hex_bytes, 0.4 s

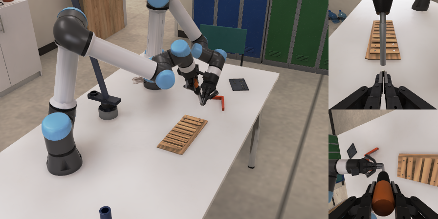R 131 791 1533, 27 84 47, -39 54 -75, 33. L 192 950 1646, -36 65 -67, -88 0 47, 2. Camera 1013, -1 52 85, 100 2 0

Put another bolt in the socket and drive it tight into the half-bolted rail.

800800800800800800D3F82280680B7F57FE80CFFF
